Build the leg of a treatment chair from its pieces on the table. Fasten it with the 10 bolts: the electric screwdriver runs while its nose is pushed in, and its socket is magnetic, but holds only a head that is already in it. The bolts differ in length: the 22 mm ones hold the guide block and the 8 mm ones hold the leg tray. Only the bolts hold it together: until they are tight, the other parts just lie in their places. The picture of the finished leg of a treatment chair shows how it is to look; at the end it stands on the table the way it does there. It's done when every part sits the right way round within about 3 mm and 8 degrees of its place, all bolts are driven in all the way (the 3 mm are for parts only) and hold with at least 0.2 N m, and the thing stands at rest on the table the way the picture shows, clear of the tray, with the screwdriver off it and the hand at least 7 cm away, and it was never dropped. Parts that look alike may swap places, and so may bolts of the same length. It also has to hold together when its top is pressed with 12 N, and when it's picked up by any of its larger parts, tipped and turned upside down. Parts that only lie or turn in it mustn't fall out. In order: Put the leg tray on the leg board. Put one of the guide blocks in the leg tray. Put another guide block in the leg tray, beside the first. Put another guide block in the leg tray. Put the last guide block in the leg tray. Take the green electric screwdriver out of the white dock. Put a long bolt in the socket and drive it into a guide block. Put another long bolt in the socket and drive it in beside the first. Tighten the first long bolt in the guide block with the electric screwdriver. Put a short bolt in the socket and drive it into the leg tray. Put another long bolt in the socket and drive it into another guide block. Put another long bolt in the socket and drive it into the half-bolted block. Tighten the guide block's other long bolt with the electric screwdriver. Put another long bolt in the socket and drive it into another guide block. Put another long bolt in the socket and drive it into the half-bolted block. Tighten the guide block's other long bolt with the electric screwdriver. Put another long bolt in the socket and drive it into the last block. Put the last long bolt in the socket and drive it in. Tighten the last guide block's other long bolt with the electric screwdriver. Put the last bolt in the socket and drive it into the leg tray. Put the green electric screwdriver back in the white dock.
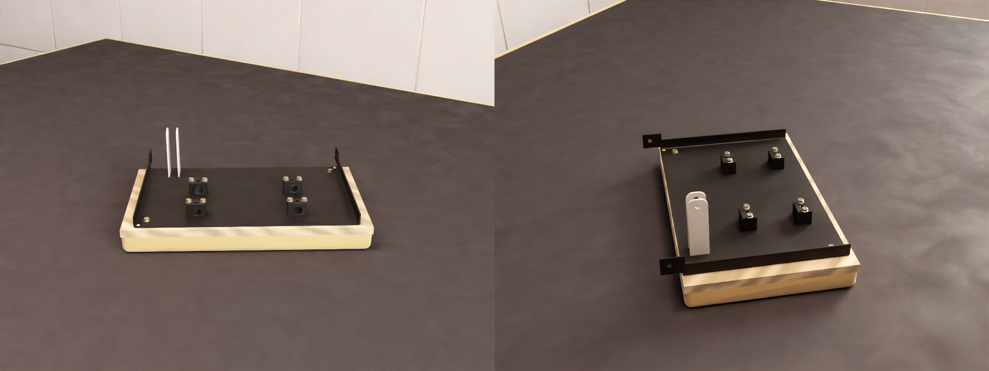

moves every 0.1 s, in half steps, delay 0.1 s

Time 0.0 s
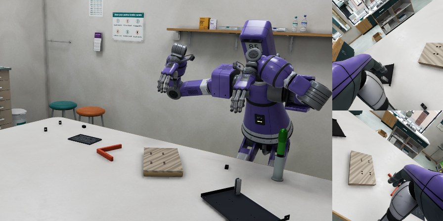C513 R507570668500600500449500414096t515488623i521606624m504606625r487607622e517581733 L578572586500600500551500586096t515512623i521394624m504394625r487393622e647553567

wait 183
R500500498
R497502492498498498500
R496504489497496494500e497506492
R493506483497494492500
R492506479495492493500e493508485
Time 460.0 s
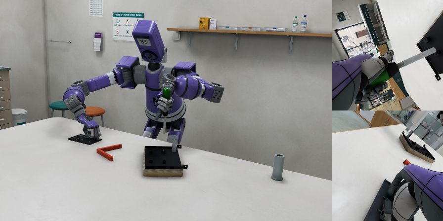C513 R409641662503600498590497457003t517534606i518561608m506543574r490540566e374589743 L511581592559535428579491560000t563404579i521469573m505472561r489475558e565574677

hold
Ri499500500
hold
Rt500499501
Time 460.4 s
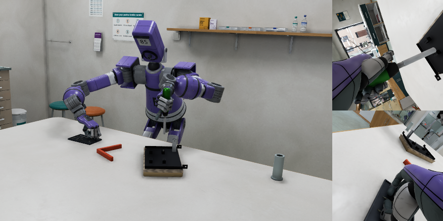C513 R409641662503600498590497457003t517534606i518561608m506543574r490540566e374589743 L511581592559535428579491560000t563404579i521469573m505472561r489475558e565574677

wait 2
Rt500498501
Rt500500501i500499500
Rt500502500i500497499m500500499r500500499
Rt501504498i501495498m500500497r500500497
Rt500505497i501494497m500500497
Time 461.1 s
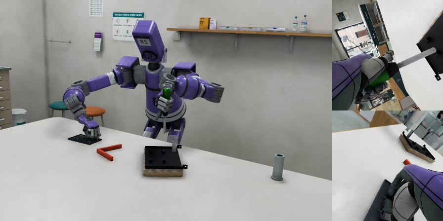C513 R409642662503600499590497457000t518536605i518558607m506543573r490540565e374589743 L511581592559535428579491560000t563404579i521469573m505472561r489475558e565574677

Rt500504498m500500497r500500497
Rm500500497r500500497
Rt500497503i499504503m500500499r500500499
Rt499495504i499504503m500500502r500500504
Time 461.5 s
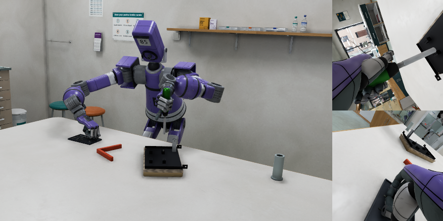C513 R409642663503600499590497457000t518539604i519555606m507543569r490540561e374589743 L511581592559535428579491560000t563404579i521469573m505472561r489475558e565574677

Rt500499503i500499502m500500505
Rt500504501i500497501
R498506502i500496501
Rt500504500i501496500
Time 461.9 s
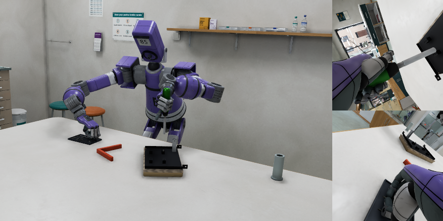C513 R409642662503600498590496457000t518540606i519554607m507543574r490540566e374589743 L511581592559535428579491560000t563404579i521469573m505472561r489475558e565574677

Rt500499500i500499500
Rt500502498i500497498m500500499r500500499
Rm500500497r500500497
hold
